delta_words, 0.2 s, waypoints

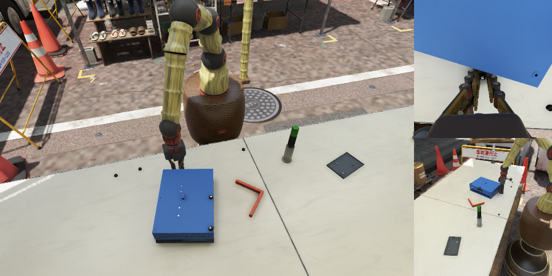R -171 939 737, 0 100 0, -94 0 -34, 14. Base. Camera 961, -3 70 71, 100 4 0

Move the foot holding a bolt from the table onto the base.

R left 9 up 51 near 14 tipaway 0 close 2 B500500500
